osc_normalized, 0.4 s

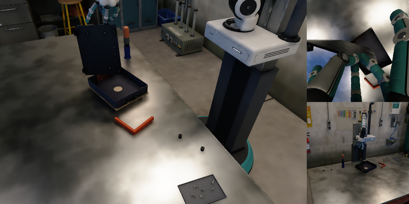R 597 -332 352, 7 -22 -97, -30 92 -24, 2, tips 0 -2 144, 89 -29 145, 9 1 141, -14 8 146, -89 -29 145. Base. Camera 869 767 773, -34 -68 -65, -91 42 2

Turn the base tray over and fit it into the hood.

[0.000, 0.000, 0.000, 0.000, 0.000, 0.000, 0.98, 0.000, 0.000, 0.000, 0.000, 0.000, 0.000, 0.000, 0.000, 0.000, -0.006, -0.002, -0.004, 0.000, 0.000, 0.000, 0.000, 0.000, 0.000]
